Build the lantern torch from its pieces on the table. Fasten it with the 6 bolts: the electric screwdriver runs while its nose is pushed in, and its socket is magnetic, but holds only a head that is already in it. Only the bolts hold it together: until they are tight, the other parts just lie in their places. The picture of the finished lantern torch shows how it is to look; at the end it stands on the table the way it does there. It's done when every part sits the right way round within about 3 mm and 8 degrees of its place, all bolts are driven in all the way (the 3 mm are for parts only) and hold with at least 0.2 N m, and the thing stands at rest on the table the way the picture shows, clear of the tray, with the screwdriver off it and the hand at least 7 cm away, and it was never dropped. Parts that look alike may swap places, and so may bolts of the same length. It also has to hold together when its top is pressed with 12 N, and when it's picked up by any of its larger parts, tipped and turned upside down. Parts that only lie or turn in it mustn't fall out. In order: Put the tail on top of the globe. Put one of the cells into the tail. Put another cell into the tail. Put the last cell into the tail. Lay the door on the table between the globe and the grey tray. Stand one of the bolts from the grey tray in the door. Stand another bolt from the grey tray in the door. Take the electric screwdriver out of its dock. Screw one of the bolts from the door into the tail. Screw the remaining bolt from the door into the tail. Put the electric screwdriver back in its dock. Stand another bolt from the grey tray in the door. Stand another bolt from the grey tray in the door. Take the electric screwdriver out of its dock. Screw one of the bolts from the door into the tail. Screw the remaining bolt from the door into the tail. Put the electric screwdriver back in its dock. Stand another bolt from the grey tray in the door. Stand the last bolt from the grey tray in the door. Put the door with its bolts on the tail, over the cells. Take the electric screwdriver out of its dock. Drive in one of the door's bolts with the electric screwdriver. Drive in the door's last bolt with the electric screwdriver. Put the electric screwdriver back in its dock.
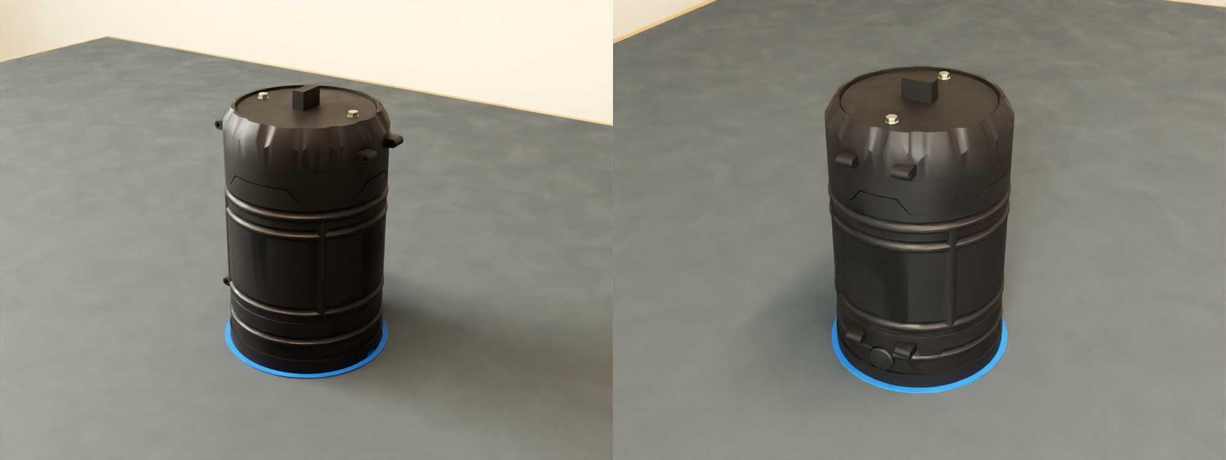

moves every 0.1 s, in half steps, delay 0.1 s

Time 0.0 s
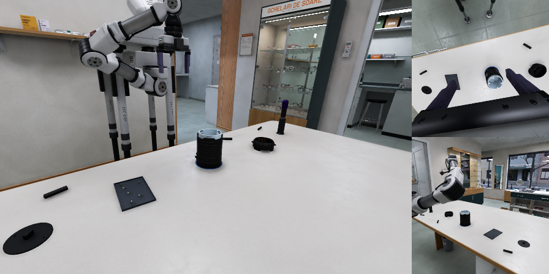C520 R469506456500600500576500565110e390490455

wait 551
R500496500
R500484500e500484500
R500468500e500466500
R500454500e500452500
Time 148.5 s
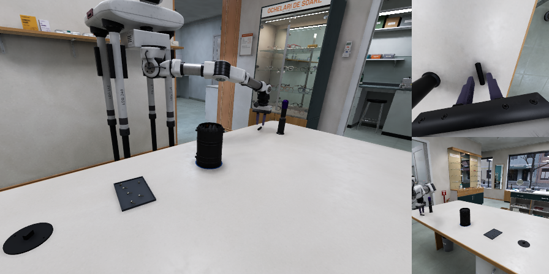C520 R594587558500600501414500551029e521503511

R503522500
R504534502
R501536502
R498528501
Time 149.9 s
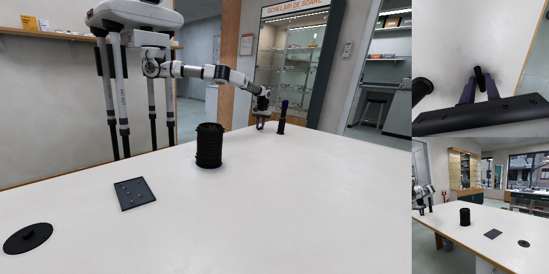C520 R595594559500600501414500551022e521508513

hold
R500500500500500500497
hold
R500500500500500500497
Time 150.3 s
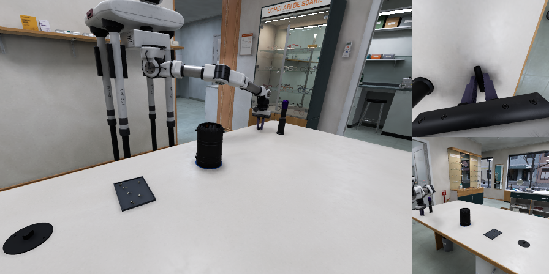C520 R595594559500600501414500551016e521508513

hold
R500500500500500500497
hold
R500500500500500500497
R500500500500500500497
hold
R500500500500500500497
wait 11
R500494500
R502474499500498500500
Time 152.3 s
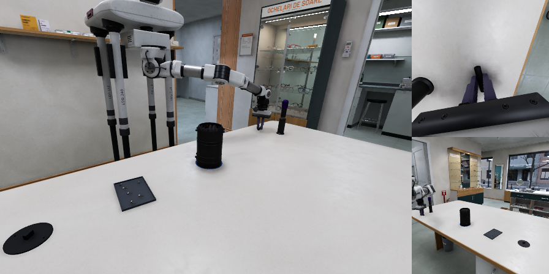C520 R595594559500600501414500551014e521508513

R497452490500496500500
R486436462501494502500
R471436432500492503500
R466444411500492503500
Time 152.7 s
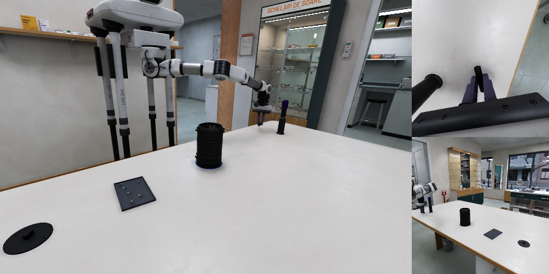C520 R593584554500600501413500549014e521502508

R461454402500492503500
R460458397500492503500
R460456397500490503500
R458454399500490503500
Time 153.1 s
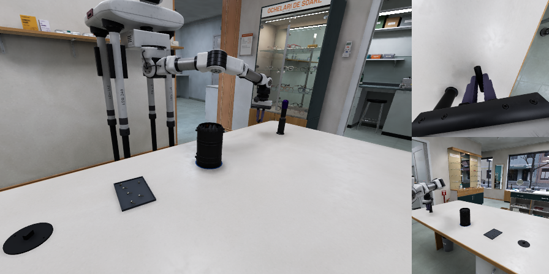C520 R585575534499600500410499543014e514493489

R457454400500492503500
R457454400501492502500
R460454400503492503500
R457456400501490504500
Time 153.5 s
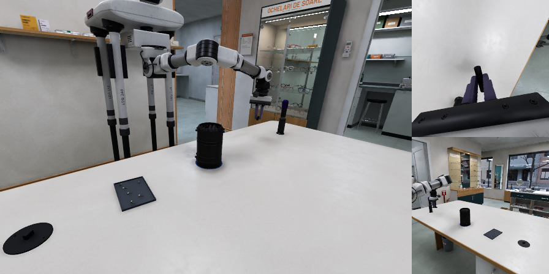C520 R576565514498600501407498538014e503485473

R455456401500490503500
R450460404500492503500
R444462406500492503500
R439468407500492503500
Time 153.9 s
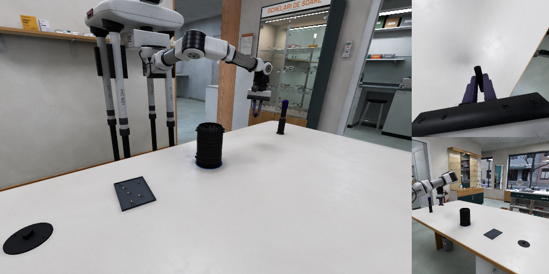C520 R567556494496600501405496532014e489479461

R434474407500490503500
R428478409501490502500
R423480410501492502500
R420482416500492503500
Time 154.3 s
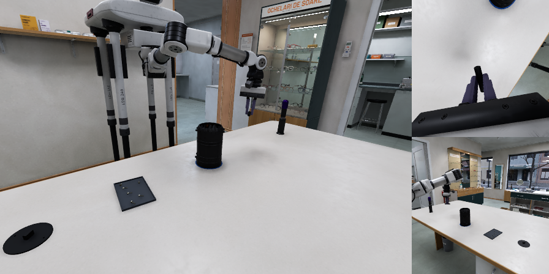C520 R553551475496600501403495525014e473474451

R418484423500492503500e413492469
R415486425500490503500e408512466
R411488426503490503500e403524467
R408492426503492503500
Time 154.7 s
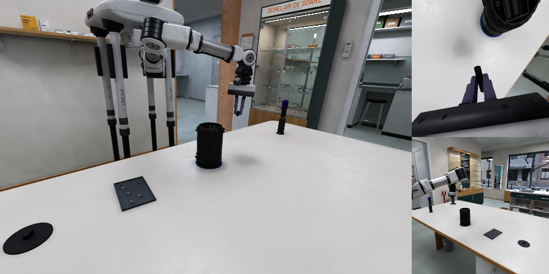C520 R536548459494600501402494519014e454473444

R410492425500492503500
R412492425500492503500
R412492425500492503500
R413498429501492502500
